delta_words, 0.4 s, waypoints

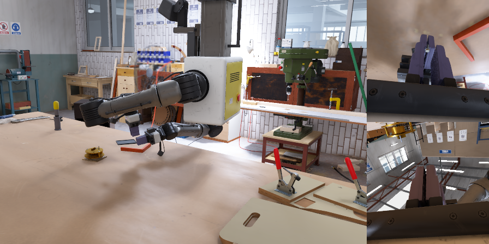R -223 463 1592, -89 21 -40, 41 0 -91, 2. L -242 418 1584, 15 99 7, -41 0 91, 14. Base. Camera 557, 0 22 98, 100 -1 0

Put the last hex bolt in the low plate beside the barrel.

R right 3 down 23 away 5 cw 1 open 1 L right 4 up 1 away 6 cw 1
